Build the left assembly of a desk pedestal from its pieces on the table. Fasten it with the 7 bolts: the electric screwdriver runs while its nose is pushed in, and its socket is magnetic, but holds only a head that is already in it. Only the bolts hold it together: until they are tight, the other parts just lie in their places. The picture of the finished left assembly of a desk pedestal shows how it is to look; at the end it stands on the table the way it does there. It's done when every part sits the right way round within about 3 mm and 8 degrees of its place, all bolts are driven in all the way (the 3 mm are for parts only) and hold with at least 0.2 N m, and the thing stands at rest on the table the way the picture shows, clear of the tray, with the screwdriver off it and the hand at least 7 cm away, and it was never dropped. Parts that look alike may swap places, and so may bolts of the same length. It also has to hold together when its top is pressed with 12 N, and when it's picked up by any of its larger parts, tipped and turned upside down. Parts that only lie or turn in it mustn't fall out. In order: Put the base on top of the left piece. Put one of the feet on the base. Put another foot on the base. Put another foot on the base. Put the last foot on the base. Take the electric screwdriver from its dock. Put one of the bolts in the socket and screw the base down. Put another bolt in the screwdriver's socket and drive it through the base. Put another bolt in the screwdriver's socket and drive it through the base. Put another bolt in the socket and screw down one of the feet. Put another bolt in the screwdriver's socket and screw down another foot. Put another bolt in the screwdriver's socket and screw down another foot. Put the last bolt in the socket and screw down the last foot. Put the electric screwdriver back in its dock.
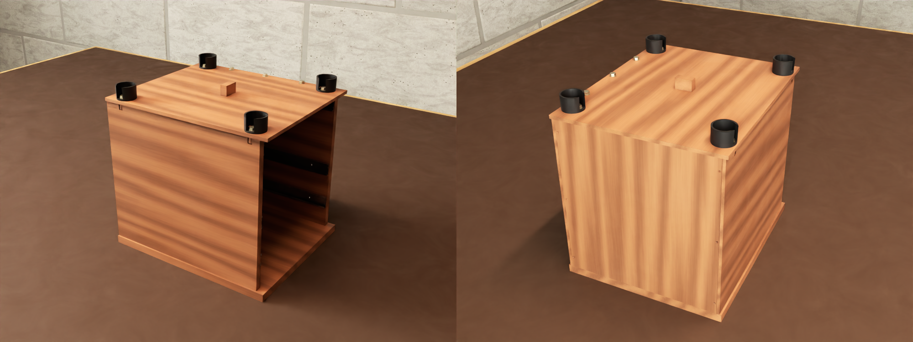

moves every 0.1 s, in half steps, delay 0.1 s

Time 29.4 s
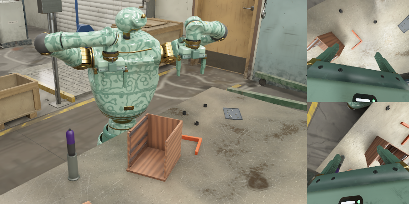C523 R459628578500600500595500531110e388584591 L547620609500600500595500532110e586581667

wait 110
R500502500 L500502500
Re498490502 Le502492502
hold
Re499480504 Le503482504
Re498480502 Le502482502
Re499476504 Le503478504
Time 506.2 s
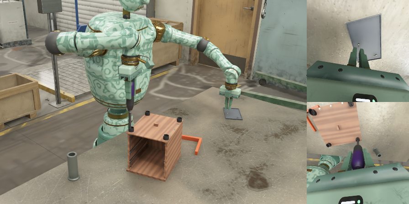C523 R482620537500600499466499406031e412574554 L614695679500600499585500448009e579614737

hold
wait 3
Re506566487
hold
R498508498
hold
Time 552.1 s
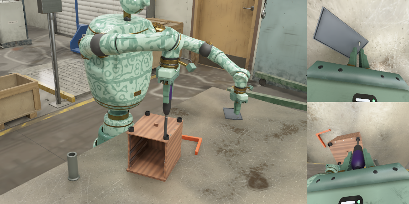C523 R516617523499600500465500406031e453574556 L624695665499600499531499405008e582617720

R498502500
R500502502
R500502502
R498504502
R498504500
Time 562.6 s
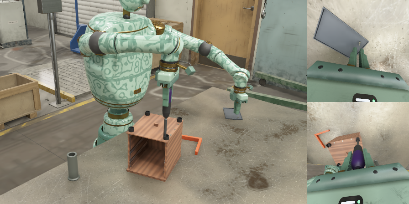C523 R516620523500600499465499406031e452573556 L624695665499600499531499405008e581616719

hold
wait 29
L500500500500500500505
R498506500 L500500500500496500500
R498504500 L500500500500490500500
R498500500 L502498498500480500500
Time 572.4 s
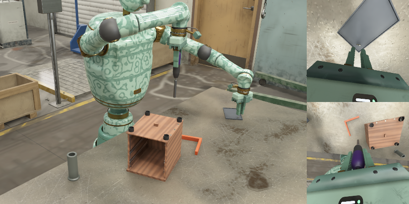C523 R529603587500600500465500406031e461562564 L628695663500600499588501548018e579620713

L496496503500526498500
L494496503500540500494
L494494501500554500500
L494494501500566500493
L492494502500572500500
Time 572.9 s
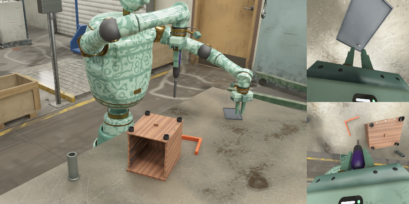C523 R529603587500600500465500406031e461562564 L627695663500600499599500515021e579619715

L493494503500572500500
L493494503500570500500
L494492501500570500500
L492494502500572500500
L493494503500572500497
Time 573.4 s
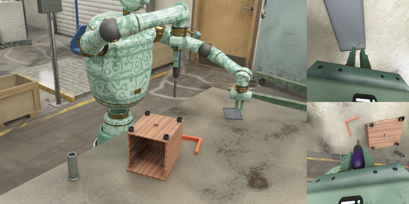C523 R529603587500600500465500406031e461562564 L626693664500600499587500451014e580617717

L493496503500570500507
L492496502500568500500
L492502502500558500500
L494508501500544500500
L498510502500528500500
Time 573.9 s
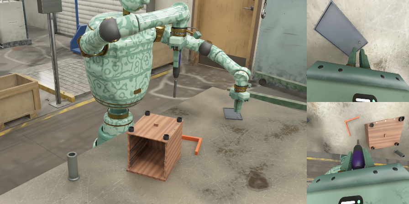C523 R528603587500600500465500406031e461562564 L624693664499600499545499411011e581615719

L498510502500514500500
L498506500
hold
L500498500500500500500
hold
hold
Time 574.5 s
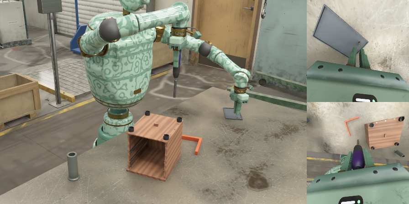C523 R528603587500600500465500406031e461562564 L624695664499600499536500407011e581616718

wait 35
L500502502
L507506503500502500500
L511512506500506500500
L516518507500506500500
L516522507500506498500
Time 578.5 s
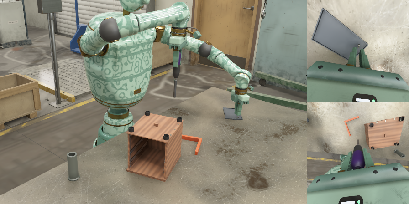C523 R529603587500600500465500406031e461562564 L626697665499600499533500406011e580617717

L511522504500506498500
L507518503
L502510500
L500504500
hold
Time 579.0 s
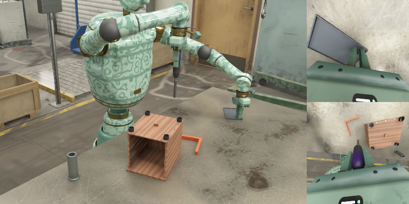C523 R529603586500600500465500406031e461562564 L628702666499600499531499405011e579620713

hold
L500498500500500500497
hold
L498498500
hold
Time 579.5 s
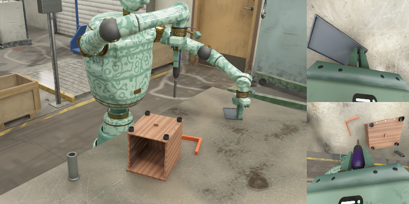C523 R529603587500600500465500406031e461562564 L628702666499600499531499405007e579620712

hold
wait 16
L498494502
L497492507
L496494511
L494498513
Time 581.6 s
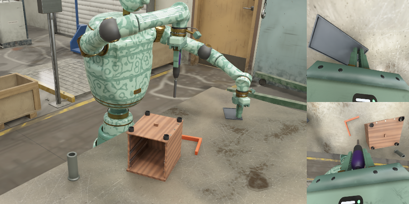C523 R529603586500600500465500406031e461562564 L628701666500600499531499405007e579619714

L494502513
L496504511
L499504504
hold
L498500500
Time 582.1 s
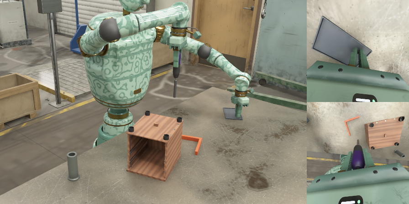C523 R529603587500600500465500406031e461562564 L627702669500600499531499405007e579619717

hold
hold
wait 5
L500500500500500500504
hold
L500498500
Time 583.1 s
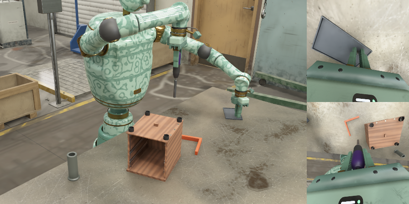C523 R528603587500600500465500406031e461562564 L627702669499600499531500405011e579619717

L500494500
L498488500
L496480501500498500500
L496474499500494500503
L493470495500488500500
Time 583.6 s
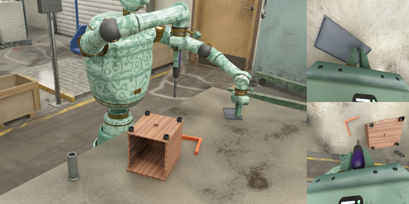C523 R528603587500600500465500406031e461562564 L627699669499600499532500405011e580618718

L487474494500482500495
L484482493500480500500
L487490494500482500500
L491498496500488500500
L495504497
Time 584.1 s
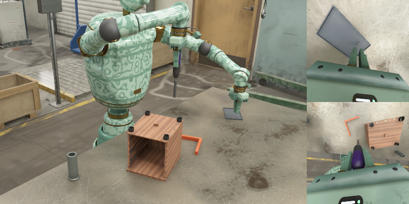C523 R528603587500600500465500406031e461562564 L624695667500600499546500411007e581616721

hold
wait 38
L500500502
L500504502
L501510504
L501518506500498500500
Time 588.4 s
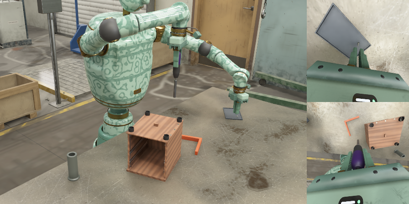C523 R529603587500600500465500406031e461562564 L624696667500600499546500411007e581616720

L501522506
L501522504
L500518502
L500512500
L500506500
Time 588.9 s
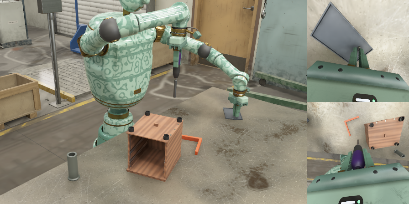C523 R529603587500600500465500406031e461562564 L624701668499600500547500412007e580619719

hold
hold
L498498500500500500493
hold
hold
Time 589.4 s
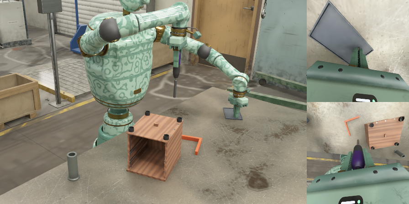C523 R529603587500600500465500406031e461562564 L624702668499600500547500412002e579620718

hold
hold
L500500502
hold
hold
hold
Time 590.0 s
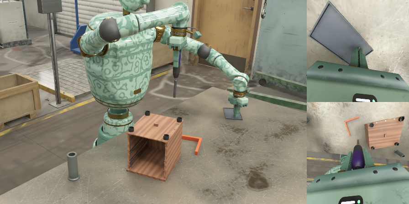C523 R528603587500600500465500406031e461562564 L624702668500600500547500412002e579620718

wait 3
L498498500500500500508
L498494500
L498490500
L496480499498502500508
L493470495496506503500
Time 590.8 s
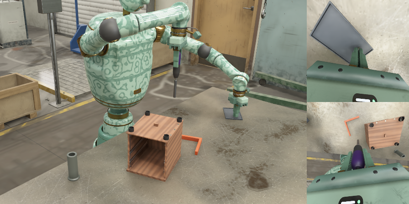C523 R529603587500600500465500406031e461562564 L624701668499600500547500412002e580619719

L479464484491518506500
L464460470485530509500
L449462459478544512500
L440466453472552514500
L432468446468556512500
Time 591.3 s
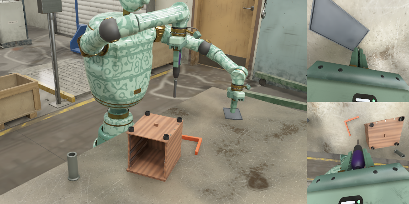C523 R528603587500600500465500406031e461562564 L615691660491599488523490403003e581616724

L430468444465558511500
L428466445463558507500
L429466447460558506500
L429466447458556502500
L432466444455552501500
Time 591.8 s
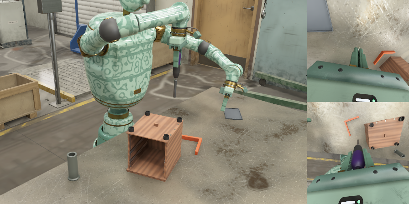C523 R528603587500600500465500406031e461562564 L597683646472590466474459413003e580617728

L432466444453552497500
L430466444450550495500
L430466444450548493500
L430466444447544492500
L430464444445542488500
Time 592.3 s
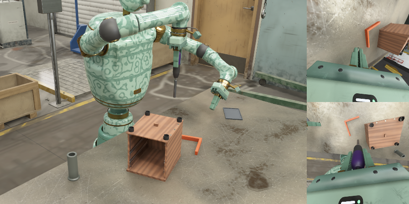C523 R528603587500600500465500406031e461562564 L579674631456572447440432458003e578622728

L434462445444538486500
L432460444444536484500
L432462446442534483500
L431462448441530481500
L435464449441526481500
